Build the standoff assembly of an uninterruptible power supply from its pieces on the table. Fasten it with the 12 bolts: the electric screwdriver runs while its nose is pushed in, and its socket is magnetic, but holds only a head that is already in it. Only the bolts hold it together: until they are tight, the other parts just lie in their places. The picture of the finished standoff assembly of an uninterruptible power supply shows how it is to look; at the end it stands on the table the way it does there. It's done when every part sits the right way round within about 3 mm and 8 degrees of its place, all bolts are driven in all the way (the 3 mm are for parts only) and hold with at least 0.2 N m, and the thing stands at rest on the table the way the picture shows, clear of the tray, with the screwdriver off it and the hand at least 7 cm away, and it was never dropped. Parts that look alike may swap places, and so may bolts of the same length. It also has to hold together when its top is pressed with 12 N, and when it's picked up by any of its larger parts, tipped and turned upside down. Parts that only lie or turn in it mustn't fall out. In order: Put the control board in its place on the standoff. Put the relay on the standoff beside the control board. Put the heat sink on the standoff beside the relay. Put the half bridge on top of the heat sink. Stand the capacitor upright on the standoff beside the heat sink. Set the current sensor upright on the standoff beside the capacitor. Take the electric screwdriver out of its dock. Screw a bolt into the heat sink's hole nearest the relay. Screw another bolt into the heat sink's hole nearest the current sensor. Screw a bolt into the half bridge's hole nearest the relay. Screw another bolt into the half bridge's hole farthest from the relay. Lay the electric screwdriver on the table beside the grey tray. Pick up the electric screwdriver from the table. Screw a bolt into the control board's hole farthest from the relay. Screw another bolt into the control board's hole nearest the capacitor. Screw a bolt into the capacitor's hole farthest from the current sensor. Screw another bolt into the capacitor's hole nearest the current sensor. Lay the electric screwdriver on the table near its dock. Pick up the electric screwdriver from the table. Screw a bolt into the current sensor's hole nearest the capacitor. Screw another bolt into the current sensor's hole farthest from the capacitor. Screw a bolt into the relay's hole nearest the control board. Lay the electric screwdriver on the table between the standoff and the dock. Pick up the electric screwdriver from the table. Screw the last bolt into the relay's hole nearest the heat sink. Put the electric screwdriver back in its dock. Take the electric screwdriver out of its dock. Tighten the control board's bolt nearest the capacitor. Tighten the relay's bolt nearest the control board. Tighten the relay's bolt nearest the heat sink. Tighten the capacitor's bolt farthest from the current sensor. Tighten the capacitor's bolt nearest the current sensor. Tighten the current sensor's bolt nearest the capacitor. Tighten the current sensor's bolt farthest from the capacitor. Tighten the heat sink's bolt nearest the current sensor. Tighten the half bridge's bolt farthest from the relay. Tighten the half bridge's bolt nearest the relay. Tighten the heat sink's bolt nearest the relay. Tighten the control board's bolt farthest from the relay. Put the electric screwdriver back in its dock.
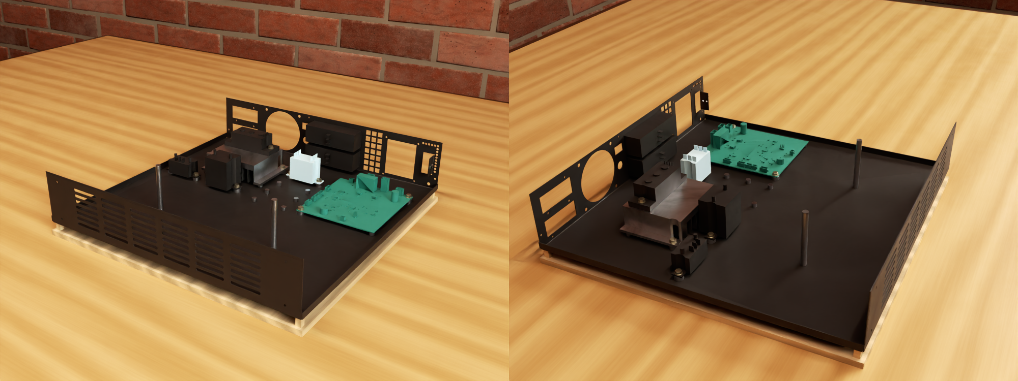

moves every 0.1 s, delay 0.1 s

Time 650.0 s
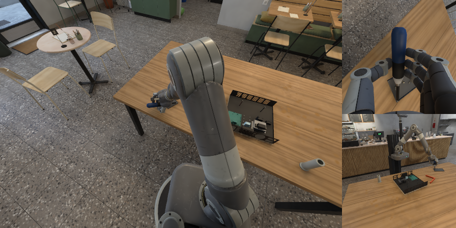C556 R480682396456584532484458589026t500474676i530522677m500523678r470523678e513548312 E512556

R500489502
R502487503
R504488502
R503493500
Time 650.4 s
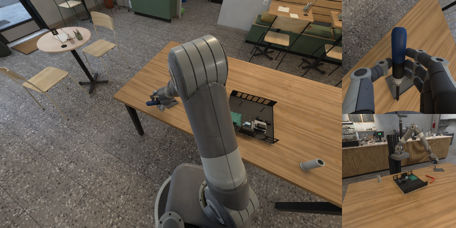C556 R480677397456584532484458589026t500474676i530522677m500523678r470523678e513546310 E512556

hold
R500499500
hold
hold
Rm500487495
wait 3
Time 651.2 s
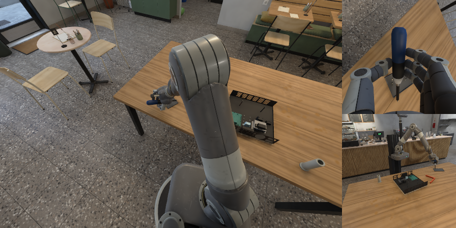C556 R480676397456584532484458589026t500474676i530522677m500522678r470523678e514545309 E512556

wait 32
R501498499
R504496498501501501500
R511493498501503502500
R521489497501505504500r500486495e511492493
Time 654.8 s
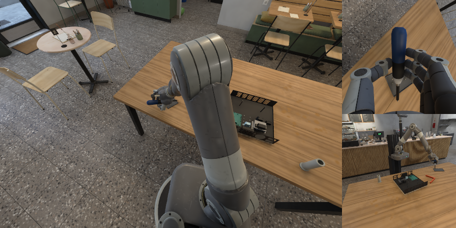C556 R483675396455583533486457589026t500474676i530522677m500522678r470523678e516544308 E512556

R531487495502507506500
R541486494503509508500
R548486494503511510500
R550489494503511511500
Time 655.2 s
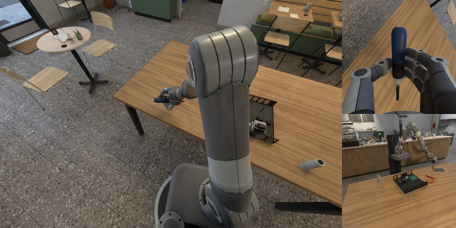C556 R497670394452577541501453588026t500474676i530522677m500522678r470523678e522540306 E512556

R549491493503511512500
R550491492502511512500
R551490491502510512500
R550488490502510513500
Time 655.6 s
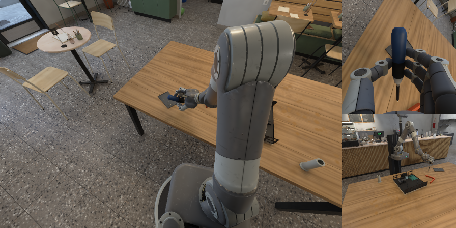C556 R518666391447566553524452584026t500474676i530522677m500522678r470523678e534537305 E512556

R550486490502510514500
R551486490502510515500e525504509
R552488490502509516500
R549489490502508516500
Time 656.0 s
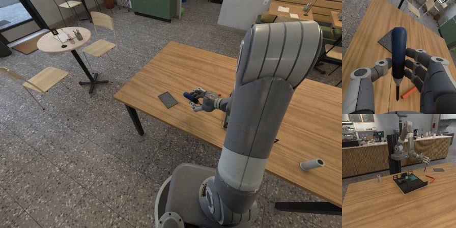C556 R543659386442550565549458576026t500474676i530522677m500522678r470523678e548539308 E512556

R547489489502508516500
R547488486502508517500
R548488484502507518500
R548488482502506518500
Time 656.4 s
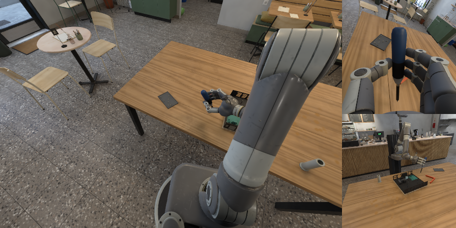C556 R562655380441535573566468569026t500474676i530522677m500522678r470523678e559542311 E512556

R547487482502505518500
R545487481502504519500
R544489480502504519500
R541491480502503518500
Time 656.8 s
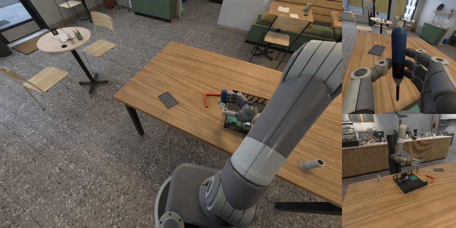C556 R584649371440514579578489561026t500474676i530522677m500522678r470523678e583549310 E512556

R536495481502502516500e538519493
R528501486501501513500
R519507491501501509500
R511511495
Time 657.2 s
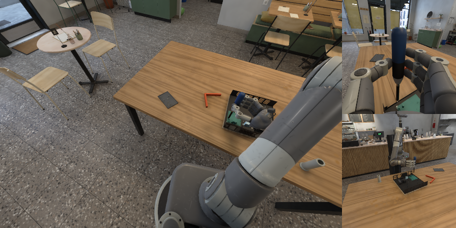C556 R597648364441501581580504559026t500474676i530522677m500523678r470523678e597557307 E512556

R504512498500500502500
R500510499500500501500
R499506500m500486495
hold
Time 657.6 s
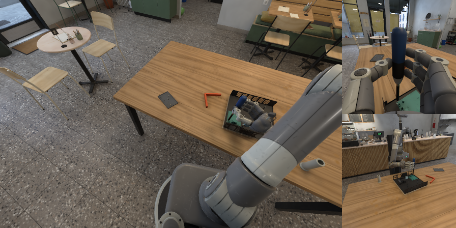C556 R598652364441499581580505559026t500474676i530522677m500523678r470523678e601561308 E512556

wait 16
Rr500486496
hold
hold
hold
hold
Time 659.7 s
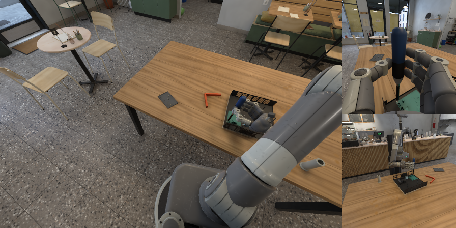C556 R598653364441499581580505559026t500474676i530522677m500522678r470523678e601561308 E512556

Ri500488496
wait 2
R499500500
R499502500
R499503500
R500503500
R500503500
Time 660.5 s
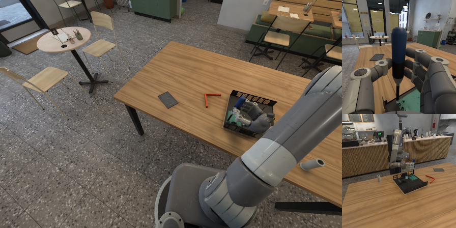C556 R598654364441499581580505559026t500474676i530522677m500522678r470523678e602562309 E512556

R500502500
R499501500
R499501499
hold
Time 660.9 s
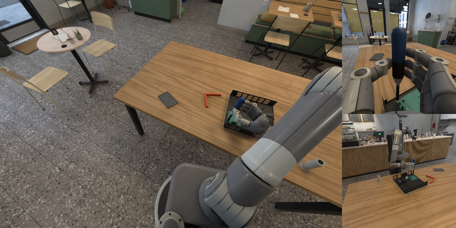C556 R598655364441499581580505559026t500474676i530522677m500522678r470523678e602563309 E512556

hold
R500501500
hold
hold
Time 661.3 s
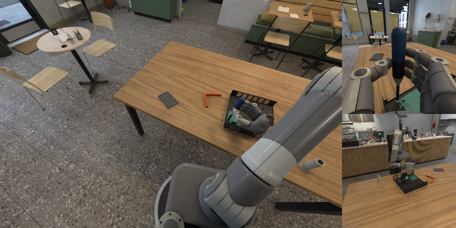C556 R598655364441499581581505559026t500474676i530522677m500522678r470523678e602563309 E512556

hold
hold
hold
hold
